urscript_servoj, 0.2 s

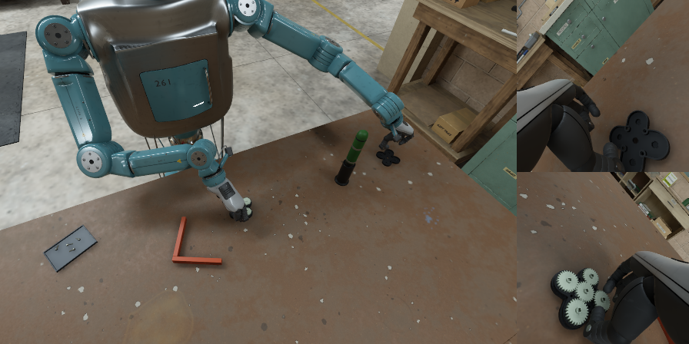R joints 49 9 -64 94 11 -78 51, 504 27 9, 0 1 -100, 96 26 0, 13, tips 17 27 105, 17 66 107, 6 43 69. L joints 47 58 -36 64 28 -79 84, 502 645 36, 0 0 -100, -10 -100 0, 29, tips 16 -17 107, 16 -77 107, 7 -44 74. Torso joints 255. Base. Camera 893 -102 744, -54 28 -79, 43 90 3
servoj([0.8498, 0.1616, -1.1160, 1.6386, 0.1903, -1.3649, 0.8956]) # right
rq_move(220) # right
set_thumb([0.017, 0.027, 0.105]) # right
set_index([0.017, 0.066, 0.107]) # right
set_middle([0.006, 0.043, 0.069]) # right
servoj([0.8205, 1.0175, -0.6222, 1.1174, 0.4852, -1.3753, 1.4722]) # left
rq_move(179) # left
set_thumb([0.016, -0.017, 0.107]) # left
set_index([0.016, -0.077, 0.107]) # left
set_middle([0.007, -0.044, 0.074]) # left
set_torso([0.255])
set_base([0.000, 0.000, 0.0000])

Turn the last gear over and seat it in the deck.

rq_move(228) # right
set_thumb([0.017, 0.028, 0.105]) # right
set_index([0.017, 0.065, 0.107]) # right
set_middle([0.006, 0.043, 0.066]) # right
set_thumb([0.016, -0.016, 0.106]) # left
set_middle([0.007, -0.044, 0.073]) # left
